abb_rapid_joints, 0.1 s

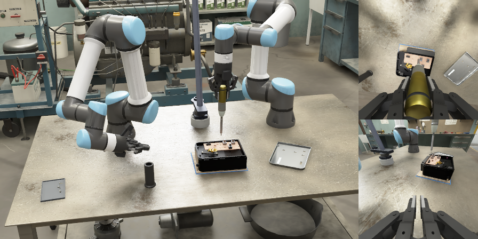R joints -33 12 126 76 57 16, 392 -319 105, -32 87 -39, 94 34 0, 8. L joints 37 -4 100 97 89 44, 349 36 307, 0 -2 -100, -13 99 -2, 36. Camera 2127 -376 1045, -90 11 -43, 14 99 -3
T_ROB_R: MoveAbsJ [-33.1,12.5,125.7,75.7,56.5,16.5], vmax, fine, tool0;
T_ROB_R: g_MoveTo 8.0;
T_ROB_L: MoveAbsJ [36.5,-4.5,100.5,96.9,89.2,44.1], vmax, fine, tool0;
T_ROB_L: g_MoveTo 36.2;

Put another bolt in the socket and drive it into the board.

T_ROB_R: MoveAbsJ [-33.1,12.4,125.6,75.7,56.5,16.5], vmax, fine, tool0;
T_ROB_R: g_MoveTo 9.0;
T_ROB_L: MoveAbsJ [32.2,-9.4,104.2,95.4,89.6,39.8], vmax, fine, tool0;
T_ROB_L: g_MoveTo 27.3;
